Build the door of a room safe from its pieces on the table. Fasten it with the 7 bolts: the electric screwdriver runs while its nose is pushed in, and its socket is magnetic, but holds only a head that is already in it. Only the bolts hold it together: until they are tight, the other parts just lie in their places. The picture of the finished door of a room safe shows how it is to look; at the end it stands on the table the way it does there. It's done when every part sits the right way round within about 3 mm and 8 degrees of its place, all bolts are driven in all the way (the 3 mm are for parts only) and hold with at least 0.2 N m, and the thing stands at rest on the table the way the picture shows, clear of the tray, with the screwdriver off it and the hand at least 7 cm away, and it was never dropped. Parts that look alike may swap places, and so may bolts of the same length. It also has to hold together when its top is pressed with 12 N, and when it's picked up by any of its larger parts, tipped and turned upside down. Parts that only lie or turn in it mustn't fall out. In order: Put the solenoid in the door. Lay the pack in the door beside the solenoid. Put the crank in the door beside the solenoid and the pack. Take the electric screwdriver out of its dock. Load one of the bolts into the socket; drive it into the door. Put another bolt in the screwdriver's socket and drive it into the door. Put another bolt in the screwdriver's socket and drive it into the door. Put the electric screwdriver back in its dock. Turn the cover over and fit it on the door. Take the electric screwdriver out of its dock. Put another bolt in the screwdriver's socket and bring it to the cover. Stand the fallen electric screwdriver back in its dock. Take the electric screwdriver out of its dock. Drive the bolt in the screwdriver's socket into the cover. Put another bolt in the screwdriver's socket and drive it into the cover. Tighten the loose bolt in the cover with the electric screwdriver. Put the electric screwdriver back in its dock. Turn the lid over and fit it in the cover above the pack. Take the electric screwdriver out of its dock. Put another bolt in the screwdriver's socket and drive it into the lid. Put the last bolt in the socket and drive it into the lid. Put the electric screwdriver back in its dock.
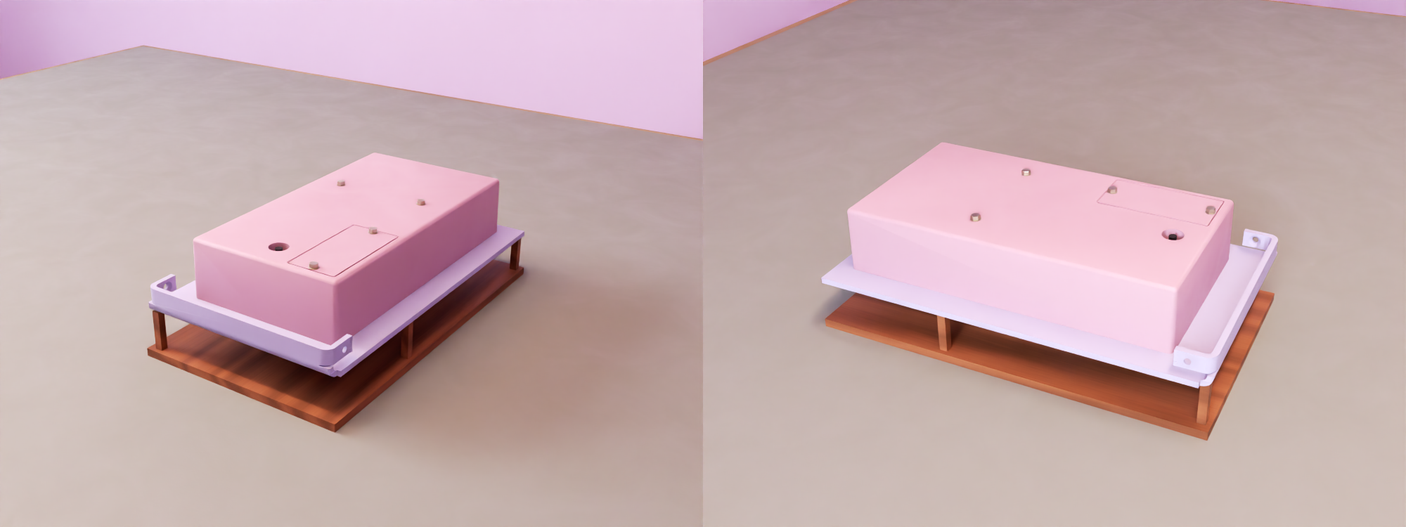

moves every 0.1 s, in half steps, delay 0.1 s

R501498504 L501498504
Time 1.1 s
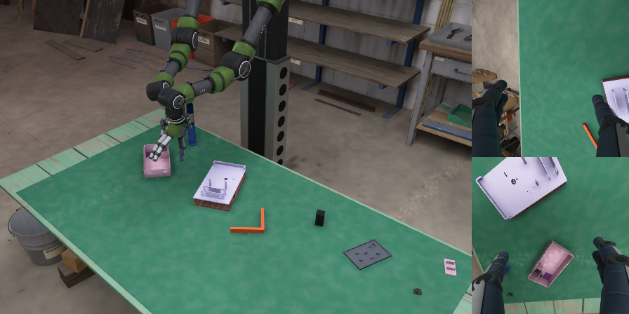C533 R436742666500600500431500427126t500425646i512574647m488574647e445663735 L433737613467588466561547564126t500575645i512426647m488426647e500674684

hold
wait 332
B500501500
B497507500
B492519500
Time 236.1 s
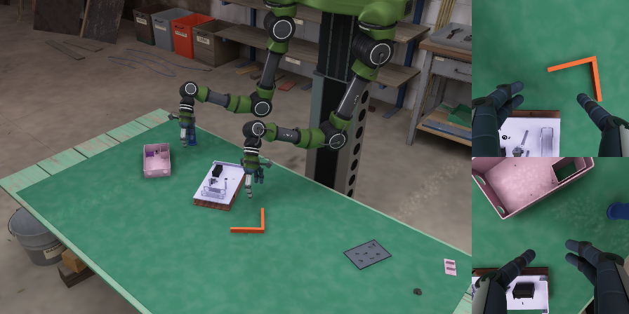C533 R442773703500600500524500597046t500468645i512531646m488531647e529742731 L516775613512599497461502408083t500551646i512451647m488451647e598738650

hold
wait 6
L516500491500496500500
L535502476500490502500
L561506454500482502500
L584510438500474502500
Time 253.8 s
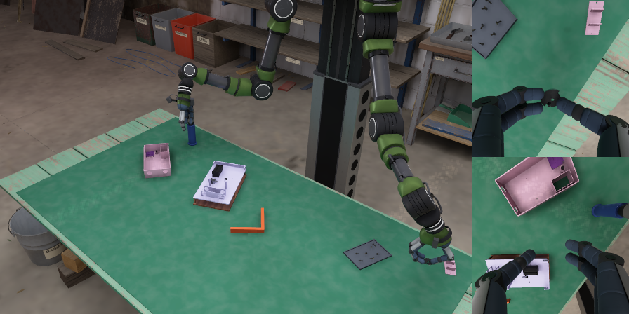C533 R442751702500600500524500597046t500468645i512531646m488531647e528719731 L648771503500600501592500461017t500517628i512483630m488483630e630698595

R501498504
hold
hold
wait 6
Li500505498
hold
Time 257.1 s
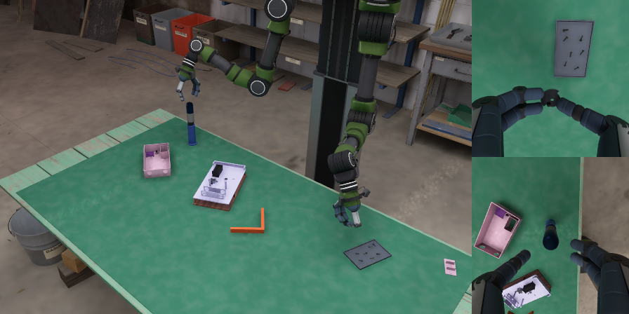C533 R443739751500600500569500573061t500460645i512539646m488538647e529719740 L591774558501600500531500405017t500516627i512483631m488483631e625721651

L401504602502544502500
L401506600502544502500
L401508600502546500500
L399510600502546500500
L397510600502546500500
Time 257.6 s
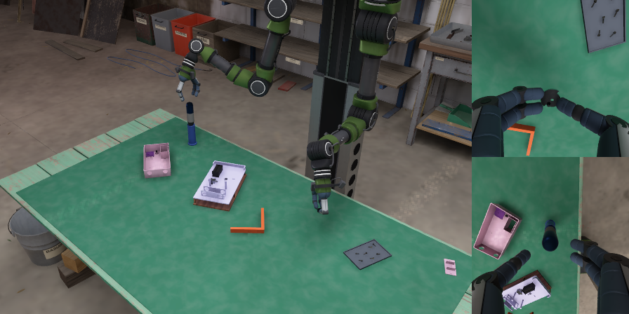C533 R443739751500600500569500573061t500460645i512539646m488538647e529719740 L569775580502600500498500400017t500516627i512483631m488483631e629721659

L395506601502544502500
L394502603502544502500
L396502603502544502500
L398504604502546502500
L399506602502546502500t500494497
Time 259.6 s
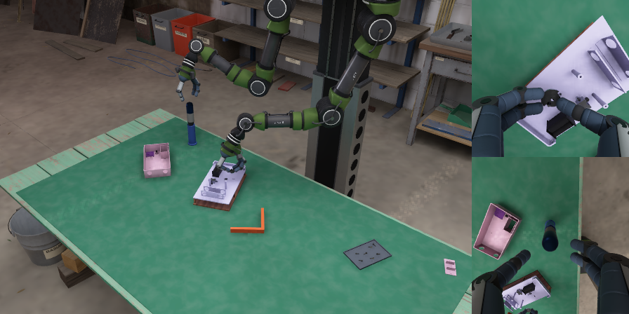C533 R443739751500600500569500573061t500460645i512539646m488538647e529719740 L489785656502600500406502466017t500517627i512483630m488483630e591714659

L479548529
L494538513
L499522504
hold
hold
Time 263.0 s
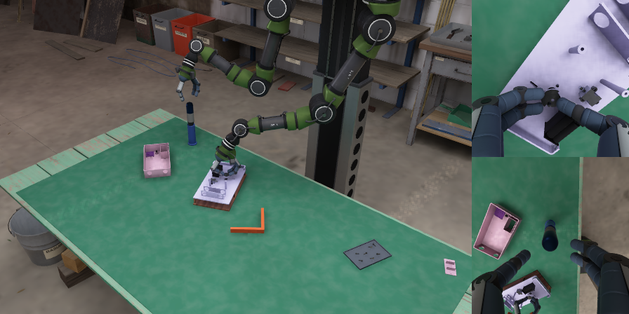C533 R443739751500600500569500573061t500460645i512539646m488538647e529719740 L487792658499600499405499469017t500517628i512483630m488483630e588712660

L506520501493492517500
L504516503496496513500
L504516501496498509500
L502512500
L502508498
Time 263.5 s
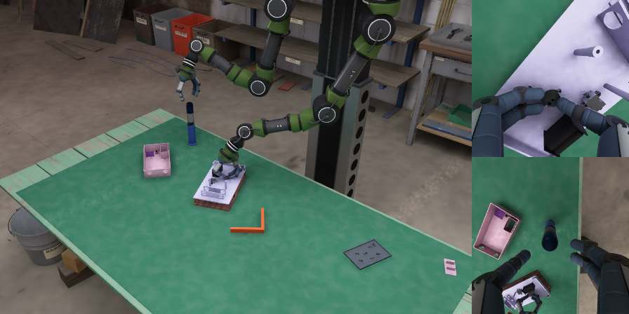C533 R443739751500600500569500573061t500460645i512539646m488538647e529719740 L488796658491600495406490466017t500517628i512483630m488483630e590714660

L500506498
hold
L500504498
L500502498
L499502496503500496500
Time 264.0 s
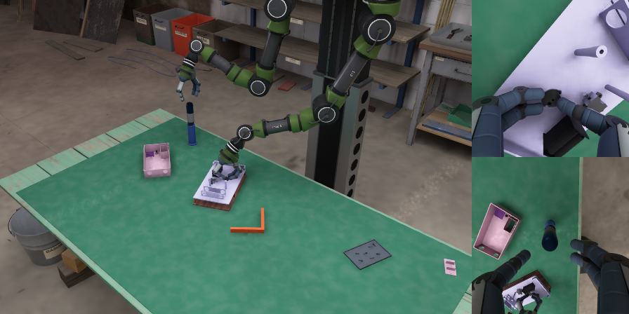C533 R443739751500600500569500573061t500460645i512539646m488538647e529719740 L487797658491599495406490466017t500517628i512484630m488483629e590713660

L497500495505500493500
L499500496506500491500
L498500498506500489500
L500500498506500489500
L502500500506500489500t500494497
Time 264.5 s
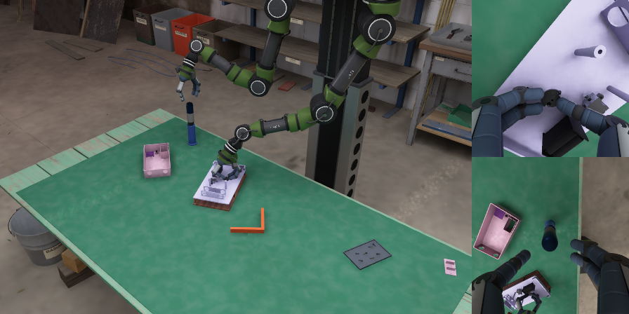C533 R443739751500600500569500573061t500460645i512539646m488538647e529719740 L487797658497600499406496466017t500516627i512483630m488483630e587712660

L502500500
Lt500495498i500505498m500505498
Lt500498499i500502499m500502499
Lt500501500i500499500m500499500
Lt500502500i500498500m500498500
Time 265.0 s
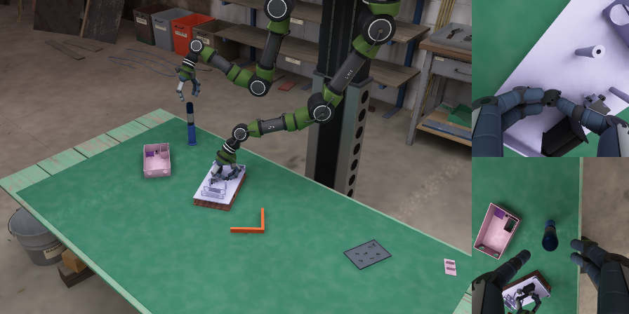C533 R443739751500600500569500573061t500460645i512539646m488538647e529719740 L487797658500600500406500466017t500517627i512483630m488483630e585711660

Lt500504500i500496500m500496500
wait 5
Lt500501501i500499500
hold
hold
Lt500501501
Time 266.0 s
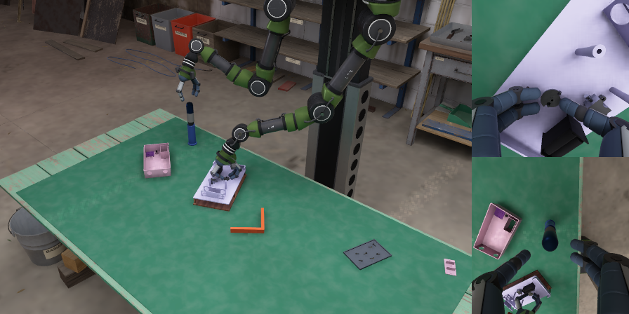C533 R443739751500600500569500573061t500460645i512539646m488538647e529719740 L487797658500600500406500466026t500522628i512478630m488479630e585711660

Lt500502501
hold
Lt500502501
hold
hold
Lt500502501
Lt500502502
hold
hold
L502500498
hold
hold
hold
hold
hold
hold
hold
hold
hold
hold
hold
hold
Lt500501500
hold
hold
hold
hold
hold
hold
Lt500501501
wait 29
Lt500500501
hold
hold
hold
hold
hold
hold
Lt500501500
hold
hold
hold
hold
hold
hold
hold
hold
hold
hold
hold
hold
hold
hold
hold
hold
hold
hold
hold
hold
hold
Lt500500501
hold
hold
hold
hold
hold
hold
hold
Lt500501500
hold
hold
hold
Lt500501501
hold
hold
hold
hold
hold
hold
hold
hold
hold
hold
hold
hold
hold
hold
hold
hold
hold
hold
hold
hold
Lt500500501
hold
hold
hold
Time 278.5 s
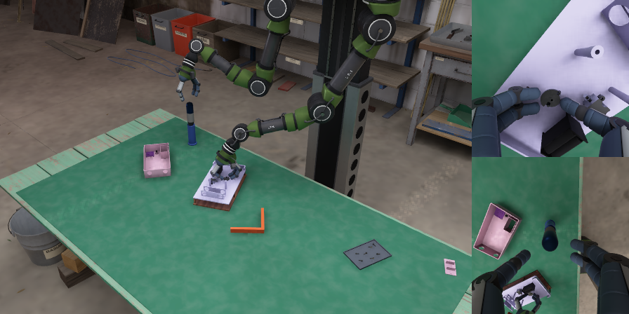C533 R443739751500600500569500573061t500460645i512539646m488538647e529719740 L487797658500600500406500466026t500522629i512478630m488479630e585711660

hold
hold
Lt500501500
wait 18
Lt500500501
hold
hold
hold
hold
hold
hold
hold
hold
hold
Lt500501500
hold
hold
hold
hold
hold
hold
hold
hold
hold
hold
hold
hold
Lt500500501
hold
hold
hold
hold
hold
hold
hold
hold
hold
Lt500501500
hold
hold
L504486501500498500500
L504460501502496500500
L507436497508486499500t500496501i500504501m500504501
L511420486520466502500
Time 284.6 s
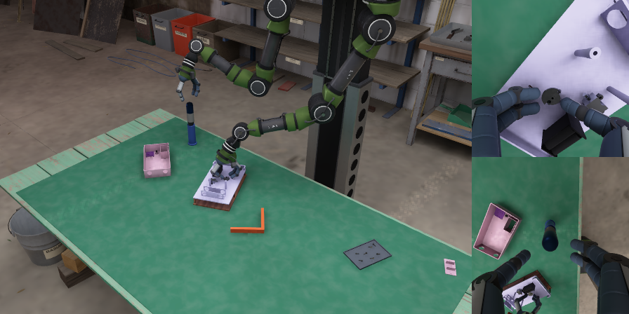C533 R443739751500600500569500573061t500460645i512539646m488538647e529719740 L487793658500600501407500464026t500522629i512479630m488480630e587712660

L519424471532448502500t500496500i500505500m500505500
L527436452538436503500t500495500i500505500m500505500
L537454440542430503500t500495500i500505500m500505500
L542468432542426503500t500498499i500502499m500502499
L549482429542426503500t500495497i500504498m500504498
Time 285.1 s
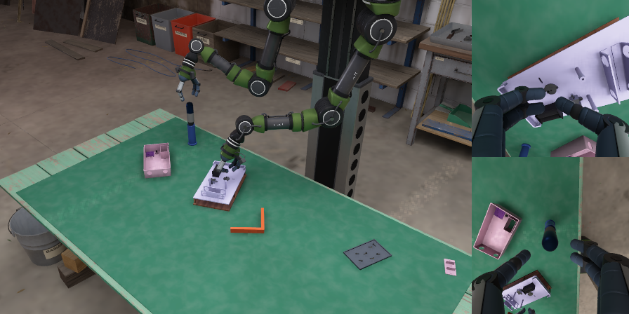C533 R443739751500600500569500573061t500460645i512539646m488538647e529719740 L493781648491596527432513428011t500515629i512486630m488487630e595715655

L549488428542426505500t500493496i500506497m500506497
L551496428542426505500i500505498m500505498
L554502426539424507500t500497499i500503499m500503499
L555504429539424507500t500505503i500497502m500497502
L557502431537424507500t500505504
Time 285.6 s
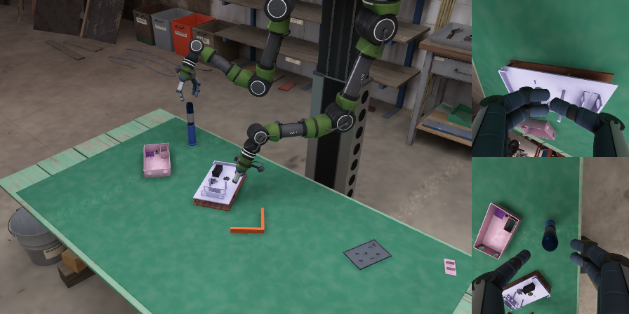C533 R443739751500600500569500573061t500460645i512539646m488538647e529719740 L501780636471587541469532411002t500509626i512490629m488491628e606719652

L559500431537424507500
L563500434537424507500
L564500434537422509500
L566500437535422508500
L568502437535422508500
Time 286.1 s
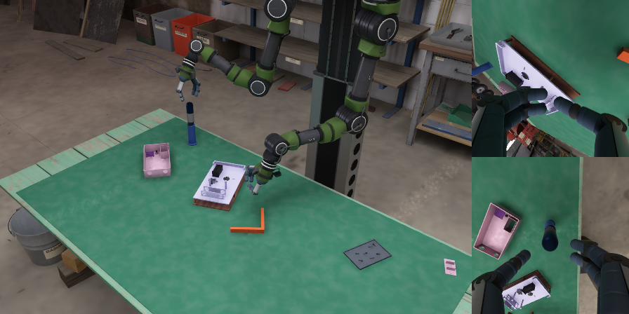C533 R443739751500600500569500573061t500460645i512539646m488538647e529719740 L513780622443573538517556419009t500513629i512488630m488488630e618721653

L570504439535424508500
L569504441535422508500
L569502443535422508500
L569500445533422508500
L569498445533422508500
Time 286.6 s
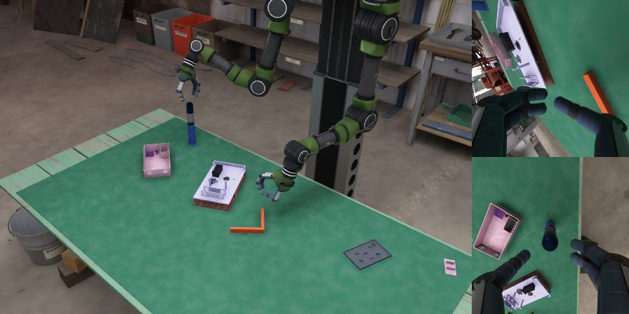C533 R443739751500600500569500573061t500460645i512539646m488538647e529719740 L525780611425563521546573449009t500513629i512487630m488488630e628721658

L568498447533422506500
L568498447533422506500
L568498447533422506500
L571498446533422508500
L573498446533422508500
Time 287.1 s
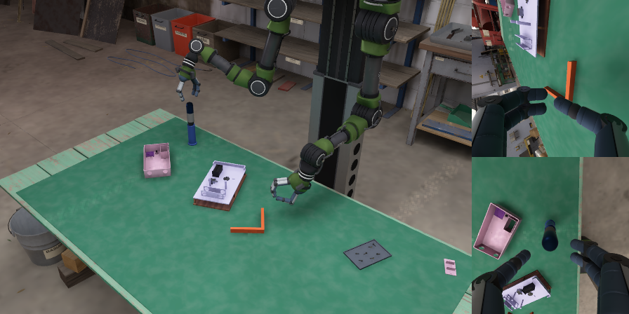C533 R443739751500600500569500573061t500460645i512539646m488538647e529719740 L537780600419558492558581496009t500513629i512487630m488488630e635721664

L571496446533422508500
L570498447533422506500
L570498447533422506500
L570498447535422506500
L570498447535422506500
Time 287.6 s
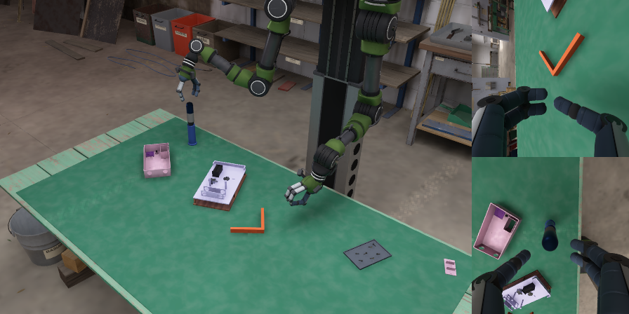C533 R443739751500600500569500573061t500460645i512539646m488538647e529719740 L551779589428559464544579542009t500513629i512487630m488488630e636720668

L570498447536422504500
L570498447536422504500
L570498447536422504500
L572498448536422504500
L575500446538422505500
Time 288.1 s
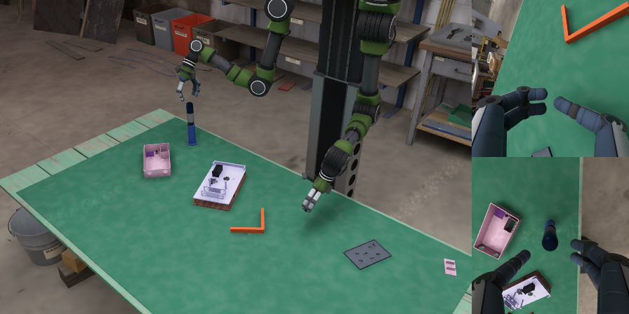C533 R443739751500600500569500573061t500460645i512539646m488538647e529719740 L565779578450568447509565575009t500513629i512487630m488488630e634721669

L577498447538422505500
L580498447540424505500
L582496450540424503500
L582494448540424503500
L582494448540426503500
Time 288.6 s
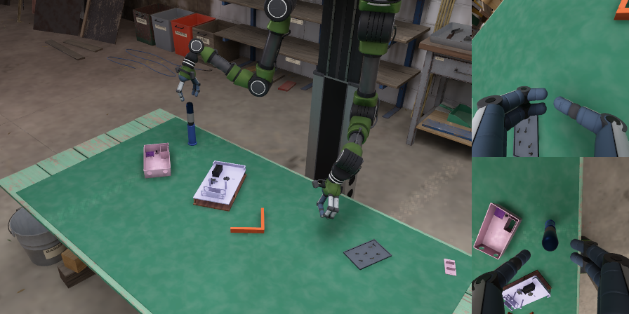C533 R443739751500600500569500573061t500460645i512539646m488538647e529719740 L582779566479583449461541583009t500513629i512487630m488488630e630721663

L582494448542426503500
L586494450542426505500
L588496451544426506500
L590498451546428506500
L590500453546428504500
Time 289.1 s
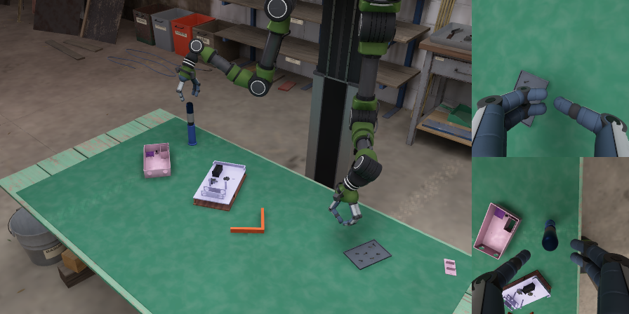C533 R443739751500600500569500573061t500460645i512539646m488538647e529719740 L597779558495594467426519565009t500513629i512487630m488488630e627721650

L589498455546432504500
L584498460542436503500
L576496463538446505500
L562496470530456503500
L547498476522470504500
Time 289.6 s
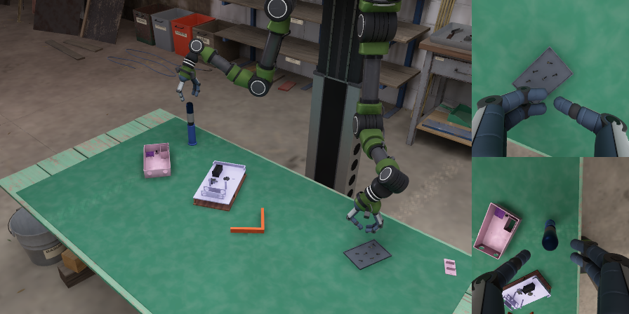C533 R443739751500600500569500573061t500460645i512539646m488538647e529719740 L614779550500600496405502530009t500513629i512487630m488488630e628719634

L531498485514480502500
hold
hold
hold
hold
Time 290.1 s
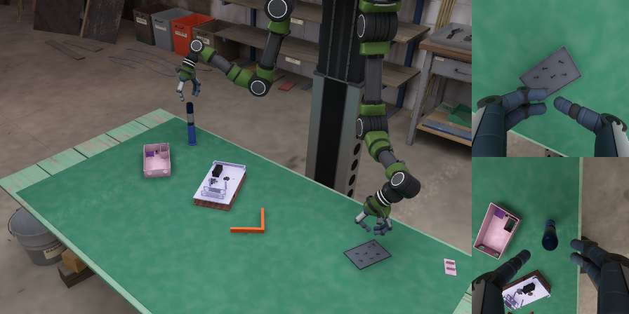C533 R443739751500600500569500573061t500460645i512539646m488538647e529719740 L617779548500600500403500524009t500513629i512487630m488488630e629717630

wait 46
R502504500
R500516500
R500532498
R503556496498502500500
R503576496
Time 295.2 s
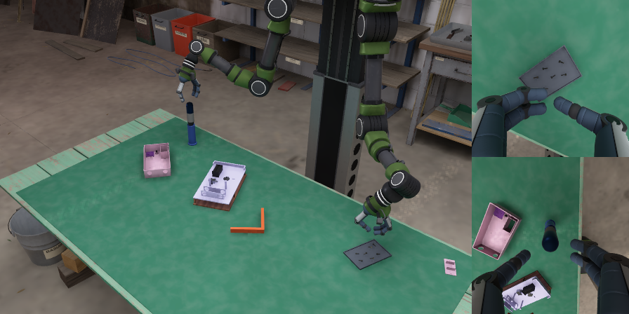C533 R443742751500600500569500573061t500460645i512539646m488538647e531720739 L617779548500600500403500524009t500513629i512487630m488488630e629717630

R504592499
R502598500500500500500
R502594500
R502584500
R504566503
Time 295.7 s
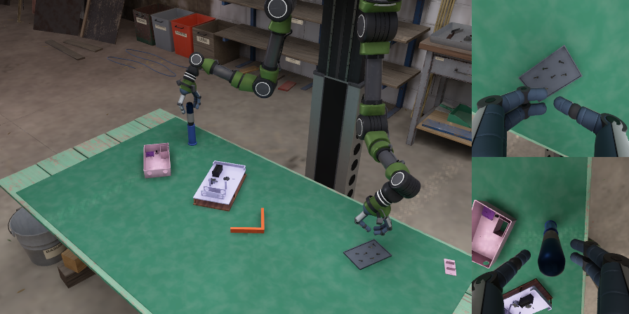C533 R443761750501600500569500572061t500460645i512539646m488538647e535720738 L617779548500600500403500524009t500513629i512487630m488488630e629717630

R504548503
R504528503
hold
hold
hold
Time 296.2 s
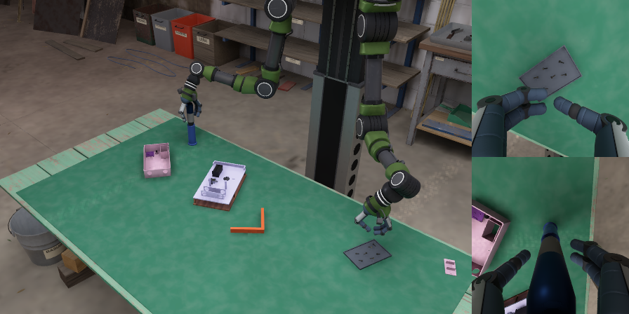C533 R443767751501600500569500572061t500460645i512539646m488538647e537721737 L617779548500600500403500524009t500513629i512487630m488488630e629717630

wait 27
R502502500t500505500i500495500m500495500
R500506500
R500514500t500505500i500495500m500495500
R498516502t500504500i500495500m500496500
R498516502t500504500i500497500
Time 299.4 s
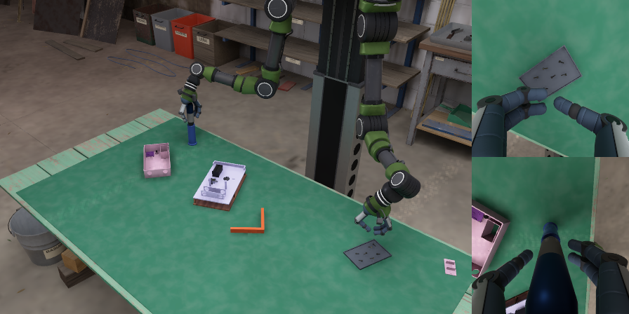C533 R443768750501600500569500572052t500465645i512534646m488534647e537721737 L617779548500600500403500524009t500513629i512487630m488488630e629717630

R500512502500500502500t500511498i500492499m500492499
Rt500515497i500489498m500488498
Rt500498500i500500501m500501500
Rt500500502i500498501m500498501
Rt500496502i500491501m500495501
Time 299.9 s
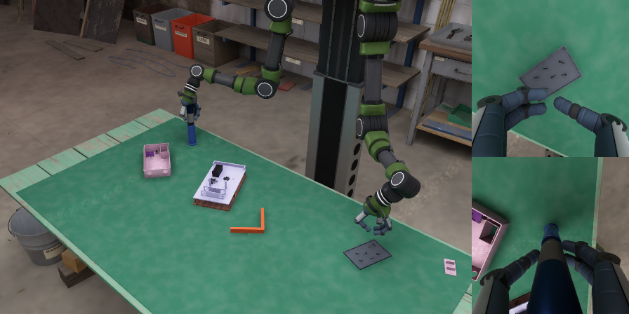C533 R443770750500600500569500572036t500474644i512527646m488527646e537721737 L617779548500600500403500524009t500513629i512487630m488488630e629717630

Rt500501500i500499500m500499500
Rt500511497i500493498m500492498
Rt500519493i500487495m500487495
R500498500t500521492i500484494m500485495
Rt500518493
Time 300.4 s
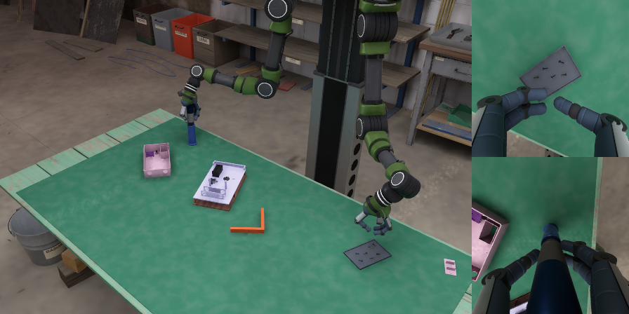C533 R443770750500600500569500572027t500478644i512523646m488522646e537721737 L617779548500600500403500524009t500513629i512487630m488488630e629717630

Rt500519493i500483495m500484495
hold
hold
hold
hold
hold
hold
hold
hold
hold
hold
Ri500483494
hold
hold
hold
hold
hold
hold
hold
hold
hold
hold
hold
hold
hold
hold
hold
hold
hold
hold
hold
hold
hold
hold
hold
hold
hold
hold
hold
hold
hold
Rt500518493
hold
hold
hold
hold
hold
hold
hold
hold
hold
hold
hold
hold
hold
hold
hold
hold
hold
hold
hold
hold
hold
Rt500518494
hold
hold
Rt500518493
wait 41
Ri500482494
hold
hold
hold
hold
hold
hold
hold
hold
hold
hold
hold
L502502500500502498500
L506508501500504498500
L508514499501510494500
L513522498501516492500
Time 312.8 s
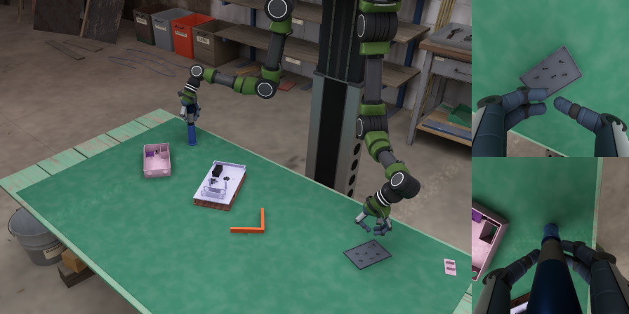C533 R443770750500600500569500572026t500479644i512522646m488522646e537721737 L617780548501600500403501526009t500513629i512487630m488488630e629717630

L514528499502520490500
L518532499502522490500
L518534501502524488500
L520532502502524488500
L518532501500526488500
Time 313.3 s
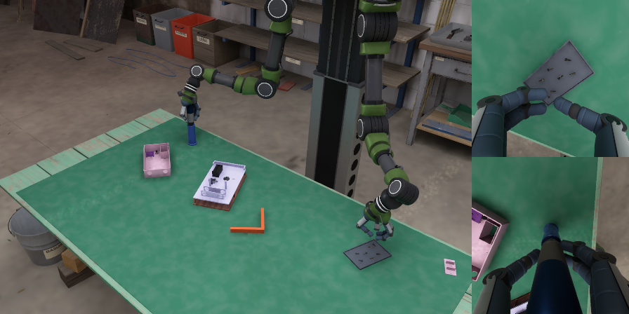C533 R443770750500600500569500572026t500479644i512522646m488522646e537721737 L620786548508600501409507540009t500513629i512487630m488488630e629716626

L518530501500524488500
L516532501500524488500
L516532501502524488500
L516530499502524488500
L516526499502520490500
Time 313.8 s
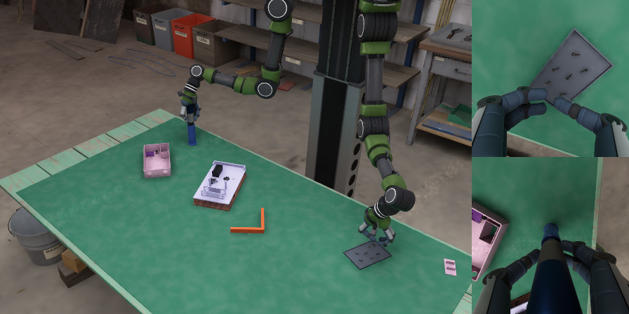C533 R443770750500600500569500572026t500479644i512522646m488522646e537721737 L624792548516599500417514554009t500513629i512487630m488488630e628715622

L514522500501516492500
L510518502501512494500
L508512503501510496500
hold
hold
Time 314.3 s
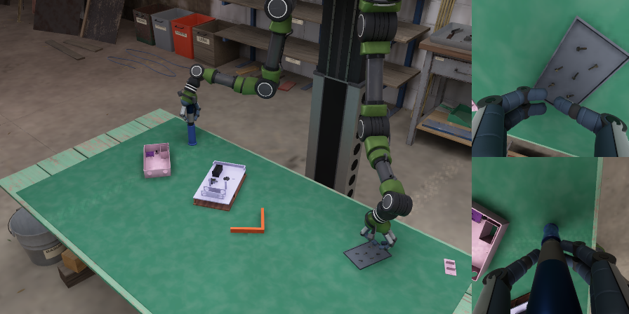C533 R443770750500600500569500572026t500479644i512522646m488522646e537721737 L626796548520598499423516562009t500513629i512487630m488488630e628714621

hold
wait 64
L504508501500500502500
L510520500499500506500
L514532500500498510500
L518540501500498512500
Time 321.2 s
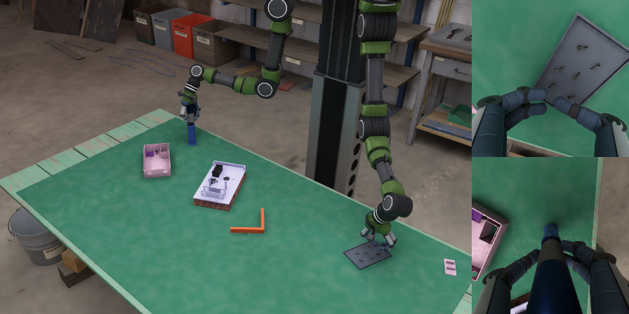C533 R443770750500600500569500572026t500479644i512522646m488522646e537721737 L627798548518598499423515562009t500513629i512487630m488488630e629713620

L514542502500500512500
L509538504
L504530501499500506500
L502524502
L502516502
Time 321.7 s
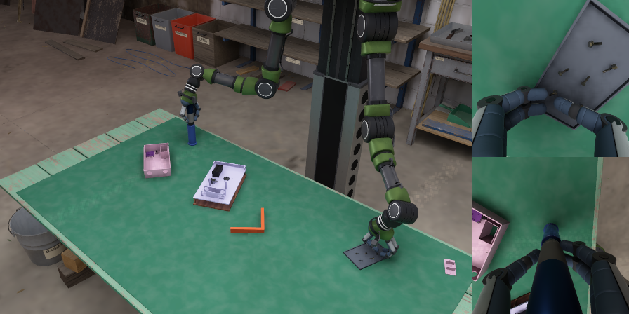C533 R443770750500600500569500572026t500479644i512522646m488522646e537721737 L628805548512599499422510561008t500513629i512487630m488488630e630712616

hold
Lt500502502
L504508501
Lt500503503
hold
Lt500504504
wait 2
Lt500505505
hold
Lt500505505
Lt500505505
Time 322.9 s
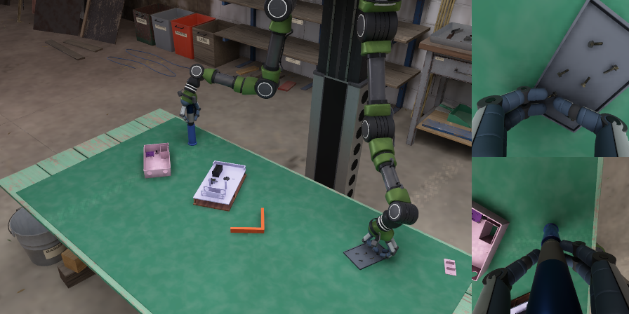C533 R443770751500600499569500572026t500479644i512522646m488522646e537721737 L628806548511599499422510561008t500512629i512487630m488488630e631712616

hold
Lt500506505
Lt500506505
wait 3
Lt500507505
Lt500507506
hold
hold
L502512502
Lt500507505
L502508502
L502506500t500502504i500502501m500502501
L502504500t500496501i500504500m500504500
Lt500495500i500505500m500505500
Lt500494500i500505500m500505500
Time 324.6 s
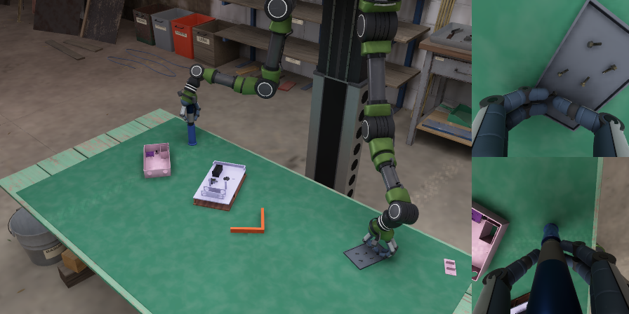C533 R443770750500600500569500572026t500479644i512522646m488522646e537721737 L628806548512599499422510561000t500508629i512491631m488492630e631712616

Lt500496500i500505500m500505500
Lt500499499i500501499m500501499
L502500502t500495497i500504497m500504497
Lt500491494i500507496m500507496
Lt500490494i500508496m500508496
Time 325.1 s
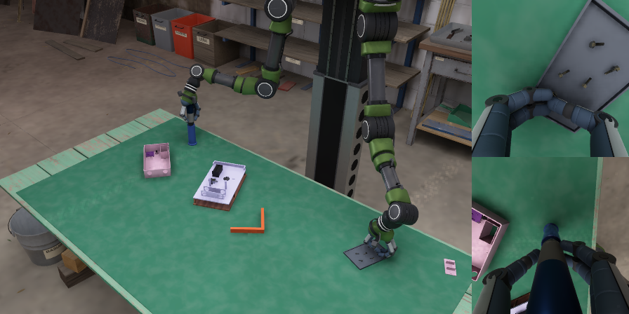C533 R443770750500600500569500572026t500479644i512522646m488522646e537721737 L628806548512599499422510561000t500503627i512495629m488496629e631712616

hold
Lt500494496
Li500506497m500505497
L500496502
hold
L500494500t500494496
L502494500
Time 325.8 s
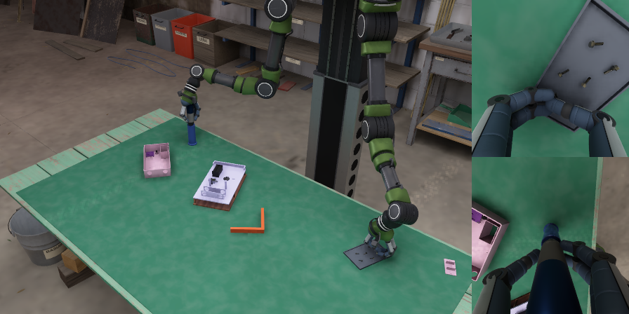C533 R443770750500600500569500572026t500479644i512522646m488522646e537721737 L628805548512599499422510561000t500502627i512496629m488497629e630712616

L502492500i500505497
Lm500505498
hold
Lt500495497
Li500505498
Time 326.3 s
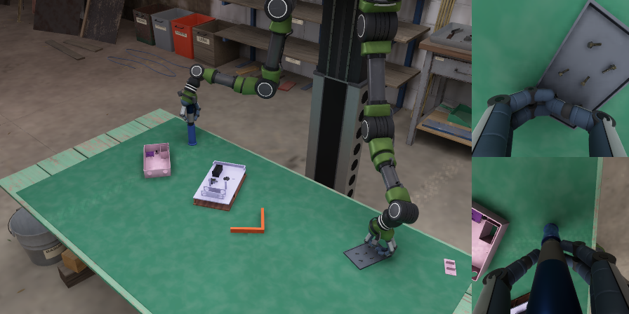C533 R443770750500600500569500572026t500479644i512522646m488522646e537721737 L628804548512599499422510561000t500503628i512497630m488497630e631712617

hold
Li500504498m500504498
Lt500496498
Lt500497498i500503498
hold
Lm500503498
hold
Lm500504498
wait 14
Lt500496498
R502480502 L498488502500498502500t500495497i500504497
R502454502 L493476505497498506500
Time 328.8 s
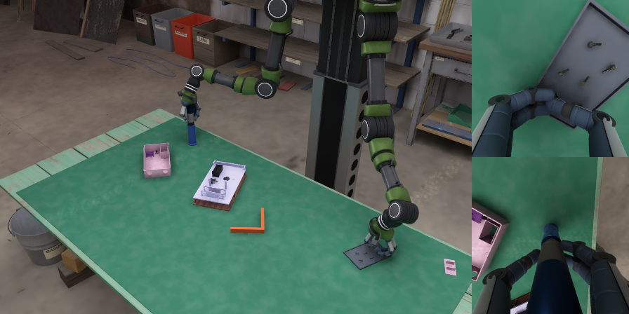C533 R443770750500600500569500572026t500478644i512522646m488522646e537721737 L628804548512599499422510561000t500503628i512497630m488497630e630712617

R502416502 L482470509492494511500i500504498
R500384502m500485495 L469470515487492516500
R500366500502498500500 L458474519482490519500t500496498
R496362497502494500500 L452480520480488523500
R487380483508484503500 L448484519479488525500t500497498i500503498
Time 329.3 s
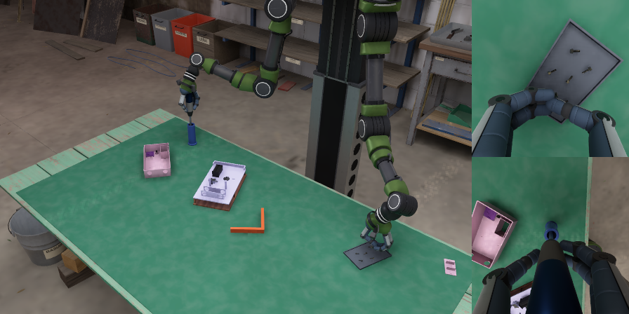C533 R442750750499600500568500573026t500479644i512522646m488522646e533720738 L622799550503600491418507556000t500503628i512497630m488496630e630717628

R474404465513472508500 L446486521479486525500m500503498
R461434446518462511500 L446488521479486525500
R451456434520458514500 L445490523479486525500m500504498
R446472429520456516500 L445490523479488525500
R442482427520456516500 L445490523479488525500
